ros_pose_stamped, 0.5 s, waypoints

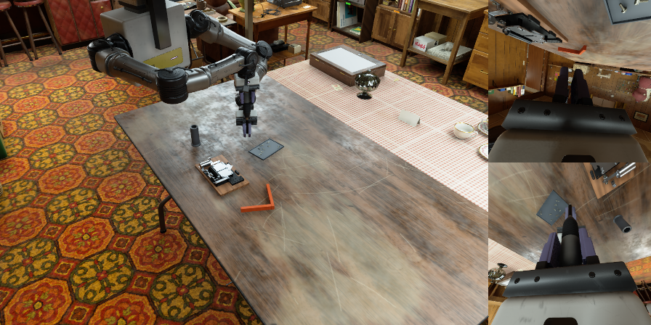R 457 122 316, 0 0 -100, -62 -78 0, 32. L 432 146 122, 58 -58 -57, 71 71 -1, 10. Base. Camera 1413 -909 1083, -54 57 -62, 74 68 -2
right_pose: {position: {x: 0.4567, y: 0.1224, z: 0.3157}, orientation: {x: 0.945, y: -0.328, z: 0.001, w: 0.000}}
right_gripper: {position: 0.0322}
left_pose: {position: {x: 0.4323, y: 0.1456, z: 0.1220}, orientation: {x: 0.336, y: 0.819, z: -0.182, w: 0.427}}
left_gripper: {position: 0.0096}
base: {forward: 0.0000, left: 0.0000, turn_left: 0.000}

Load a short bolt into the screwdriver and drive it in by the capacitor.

right_pose: {position: {x: 0.4990, y: 0.0269, z: 0.2949}, orientation: {x: 0.945, y: -0.328, z: 0.001, w: 0.000}}
right_gripper: {position: 0.0000}
left_pose: {position: {x: 0.4366, y: 0.1889, z: 0.1169}, orientation: {x: 0.136, y: 0.929, z: -0.165, w: 0.303}}
left_gripper: {position: 0.0098}
base: {forward: -0.0001, left: 0.0000, turn_left: 0.000}
